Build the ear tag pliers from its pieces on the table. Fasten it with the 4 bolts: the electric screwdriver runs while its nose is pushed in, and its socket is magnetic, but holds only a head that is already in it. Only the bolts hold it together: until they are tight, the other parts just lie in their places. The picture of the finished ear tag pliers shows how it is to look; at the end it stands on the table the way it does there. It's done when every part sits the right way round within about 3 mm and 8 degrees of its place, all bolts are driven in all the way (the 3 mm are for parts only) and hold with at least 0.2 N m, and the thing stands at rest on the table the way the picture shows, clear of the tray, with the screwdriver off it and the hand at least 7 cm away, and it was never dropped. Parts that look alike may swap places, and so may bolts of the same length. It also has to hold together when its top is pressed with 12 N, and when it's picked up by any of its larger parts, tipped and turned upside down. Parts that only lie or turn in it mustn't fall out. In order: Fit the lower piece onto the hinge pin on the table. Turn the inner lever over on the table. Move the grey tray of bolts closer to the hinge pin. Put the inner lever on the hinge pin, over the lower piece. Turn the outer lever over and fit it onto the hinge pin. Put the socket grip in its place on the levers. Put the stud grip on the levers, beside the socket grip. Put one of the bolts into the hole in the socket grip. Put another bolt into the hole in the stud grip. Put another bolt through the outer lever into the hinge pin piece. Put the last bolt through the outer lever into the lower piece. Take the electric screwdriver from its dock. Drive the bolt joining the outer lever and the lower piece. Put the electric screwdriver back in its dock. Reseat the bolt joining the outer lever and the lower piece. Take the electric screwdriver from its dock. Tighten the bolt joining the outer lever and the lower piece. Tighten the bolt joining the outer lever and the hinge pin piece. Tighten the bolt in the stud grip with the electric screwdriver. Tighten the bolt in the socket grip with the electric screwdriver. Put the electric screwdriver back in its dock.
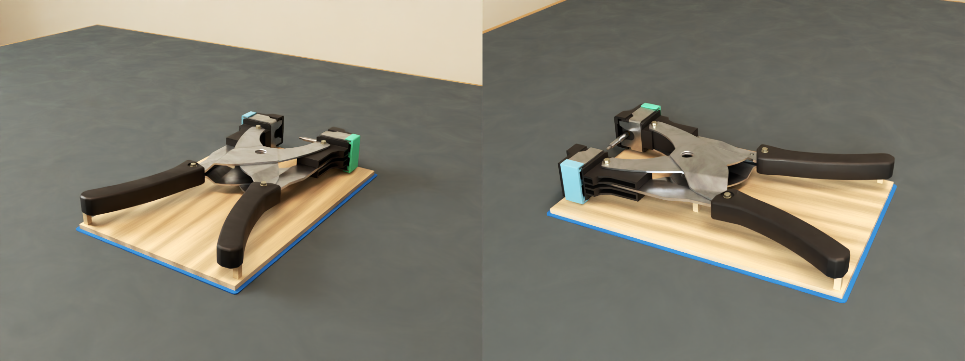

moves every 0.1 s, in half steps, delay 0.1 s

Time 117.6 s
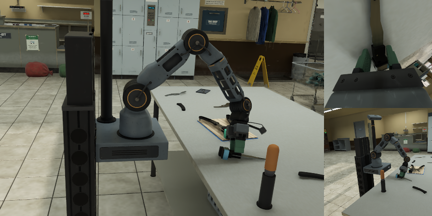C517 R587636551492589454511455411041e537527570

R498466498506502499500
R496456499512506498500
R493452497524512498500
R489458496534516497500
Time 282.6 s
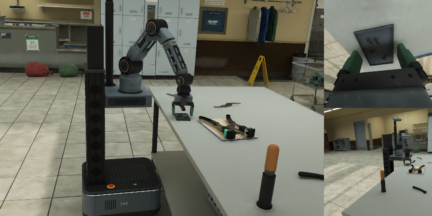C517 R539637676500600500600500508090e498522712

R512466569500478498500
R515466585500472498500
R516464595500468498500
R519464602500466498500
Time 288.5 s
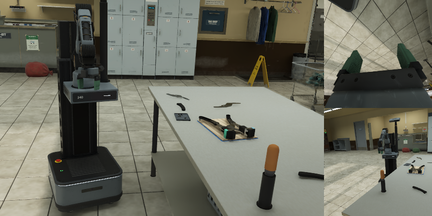C517 R409606671502600491593495463090e389507741

R526500508500494500500 B491501478
R525500506500494500500 B494501483
R525500506500494500500 B497501491
R523500507500494500500 B503501496
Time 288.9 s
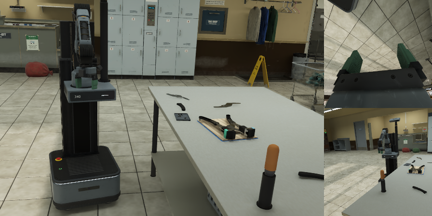C517 R407606674502600491592495461090e386507744

R521500505500494500500 B513501499
R514502502500496500500 B526501497
R506502499 B537501494
R497500496 B547500491
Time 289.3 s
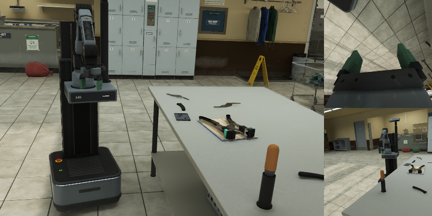C517 R414606669502600491594495466090e389507740

R493500497 B556500492
B563500493
B567499494
B568499494
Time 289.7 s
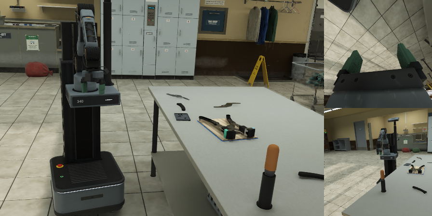C517 R422606646502600491594495465090e397507719

B568499495
R504500499 B564499497
B560499497
B552499498
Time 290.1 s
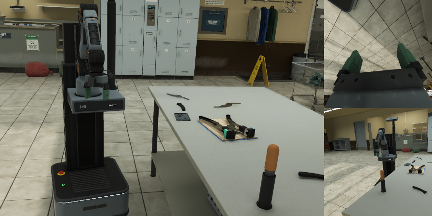C517 R431606620502600491593495464090e406507693

R500500502 B543499499
R502500502500498500500 B532499499
B520499500
R502500502 B508499501
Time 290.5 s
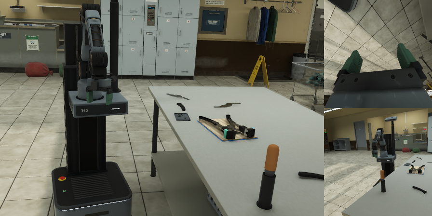C517 R437606604502600491593495465090e413507676

R501498504
R503498504
hold
hold
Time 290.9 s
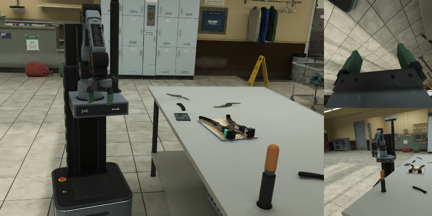C517 R437606604502600491593495465090e414507674

hold
hold
R498500498
hold
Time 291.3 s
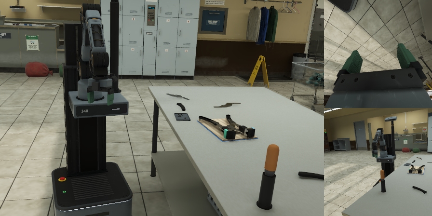C517 R438606604502600491594495465090e414507674

hold
B500500500
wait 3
B502500500
B508500500
B514500500
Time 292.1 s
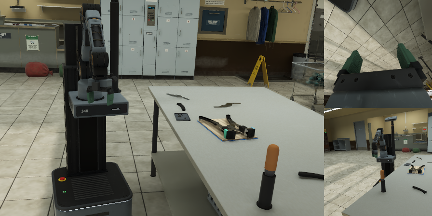C517 R438606604502600491594495465090e414507674

B513500501
R502500500 B507500503
R505498505500498500500 B503500507
R511500504 B504500514
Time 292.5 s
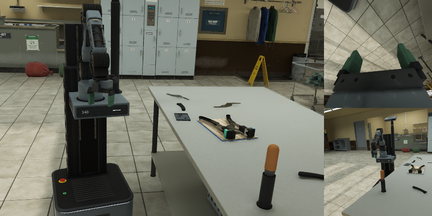C517 R439606599502600491594495465090e416507669

R517500506500496500500 B507500522
R521500507500494500500 B510500530
R524500511500492500500 B513500538
R526500510500492500500 B515501546
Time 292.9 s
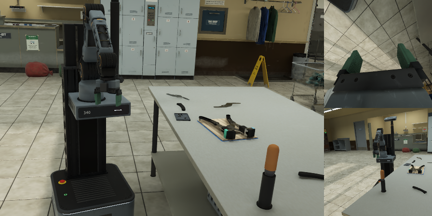C517 R449606601503600492596495473090e419507668

R526500512500492500500 B517501552
R522500513500494500500 B519501558
R520500511500494500500 B521501564
R518500511500494500500 B523502570
